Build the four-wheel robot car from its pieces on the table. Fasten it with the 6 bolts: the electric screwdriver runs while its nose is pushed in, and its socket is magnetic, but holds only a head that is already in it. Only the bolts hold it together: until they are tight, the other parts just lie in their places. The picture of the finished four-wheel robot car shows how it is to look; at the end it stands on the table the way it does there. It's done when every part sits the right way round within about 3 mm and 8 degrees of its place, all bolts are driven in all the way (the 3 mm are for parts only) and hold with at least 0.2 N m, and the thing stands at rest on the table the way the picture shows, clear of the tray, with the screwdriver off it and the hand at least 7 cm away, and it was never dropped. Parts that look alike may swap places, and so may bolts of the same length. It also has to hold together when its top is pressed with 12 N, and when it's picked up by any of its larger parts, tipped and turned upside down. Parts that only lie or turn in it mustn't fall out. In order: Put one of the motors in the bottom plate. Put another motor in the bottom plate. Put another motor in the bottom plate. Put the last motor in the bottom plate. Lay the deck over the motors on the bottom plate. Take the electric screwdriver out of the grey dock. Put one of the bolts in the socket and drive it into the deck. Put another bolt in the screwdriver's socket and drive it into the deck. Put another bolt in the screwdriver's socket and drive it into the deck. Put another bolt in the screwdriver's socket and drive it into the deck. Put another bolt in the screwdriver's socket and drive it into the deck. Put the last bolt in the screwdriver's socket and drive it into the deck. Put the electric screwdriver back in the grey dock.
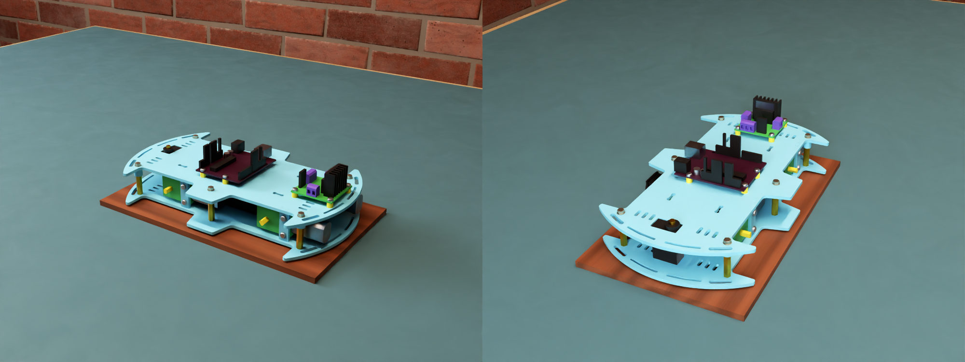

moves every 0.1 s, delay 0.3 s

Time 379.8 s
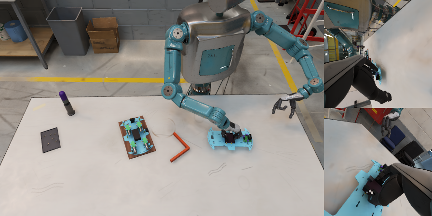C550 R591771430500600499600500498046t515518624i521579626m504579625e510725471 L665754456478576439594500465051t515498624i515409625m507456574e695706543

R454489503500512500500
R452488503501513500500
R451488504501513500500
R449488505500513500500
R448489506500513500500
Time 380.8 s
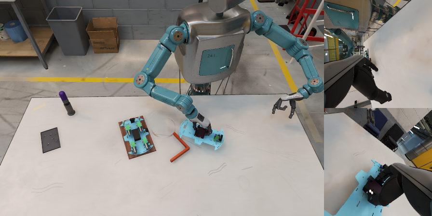C550 R547761432500600499591500460046t515518624i521578626m504579625e470720486 L665754456478576439594500465051t515498624i515409625m507456574e695706543

R451495503501513500500
R451496503500513500500
R455496502500512501500
R464497503500509501500e488424496
R471498503500508500500i500492499e500418484
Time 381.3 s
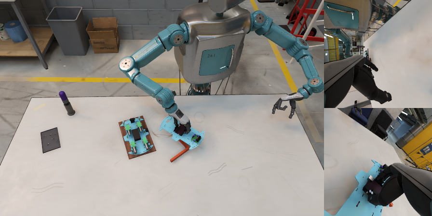C550 R521757434500600500579500439046t515518624i521578626m504579625e450703498 L665754456478576439594500465051t515498624i515409625m507456574e695706543

R470497502500508500500
R463498503501510500500
R453498502500512501500e509456497
R448501504500513501500e512462495
R448503505500513501500
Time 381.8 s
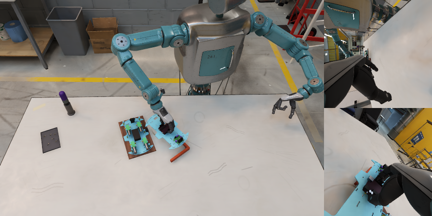C550 R502756435500600500567500426046t515518624i521578626m504579625e446667497 L665754456478576439594500465051t515498624i515409625m507456574e696707543

R448504505500513500500
R450502503500513500500
R455506503500512501500
R462511502500510501500
R477517501500506500500
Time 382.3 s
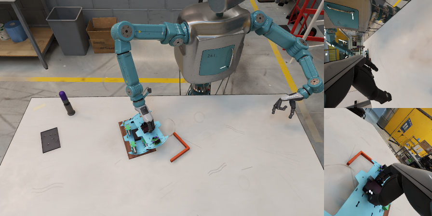C550 R475757437499600500548501412046t515518624i521578626m504579625e452648494 L665754456478576439594500465051t515498624i515409625m507456574e695706543

R491518500
R499512499
hold
hold
hold
